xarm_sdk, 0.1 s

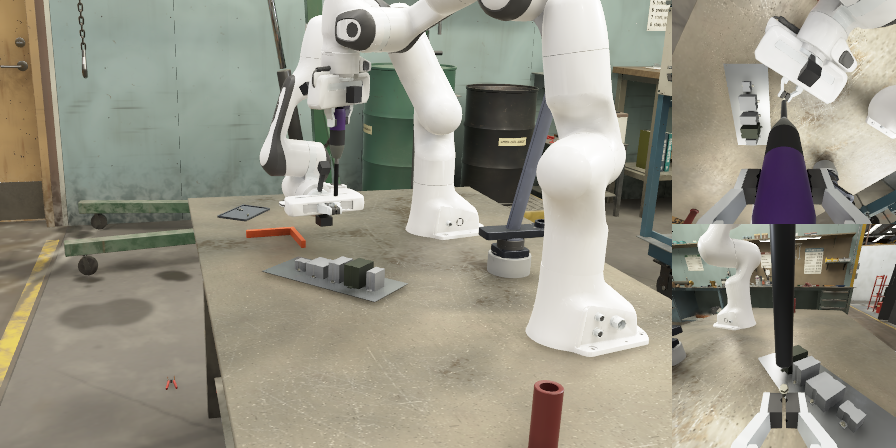R 387 -168 884, -17 98 0, 98 17 0, 3. L 382 -157 1104, 1 -1 -100, -75 -66 0, 37. Camera 793 1524 1346, -23 -93 -27, -97 23 1
right.set_servo_cartesian([386.8, -167.9, 884.1, -18.2, -89.9, -61.7])
right.set_gripper_position(29)
left.set_servo_cartesian([382.2, -156.8, 1103.8, -179.9, -0.7, -48.7])
left.set_gripper_position(392)

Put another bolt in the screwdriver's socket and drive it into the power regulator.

right.set_servo_cartesian([386.8, -168.0, 884.1, -25.3, -89.9, -54.7])
right.set_gripper_position(64)
left.set_servo_cartesian([383.4, -156.0, 1099.8, -179.9, -0.8, -48.7])
left.set_gripper_position(0)
